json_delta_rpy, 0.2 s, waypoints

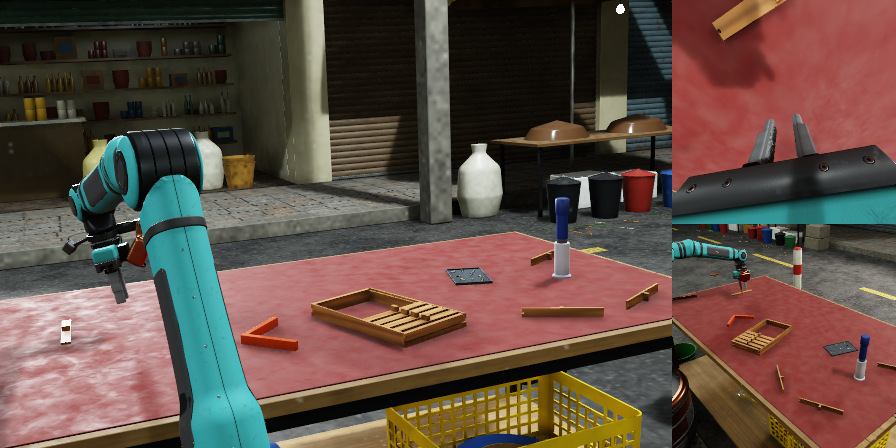R 850 -61 83, -8 -16 -98, 91 -42 0, 24. Base. Camera -815 353 532, 85 -50 -19, -51 -86 -5

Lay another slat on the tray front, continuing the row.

{"arm": {"position": {"x": 34.7, "y": 50.0, "z": -12.8}, "rotation": {"roll": 4.4, "pitch": -2.3, "yaw": 5.7}}, "base": {"forward": 0.0, "left": 0.1, "turn_left": 0.0}}
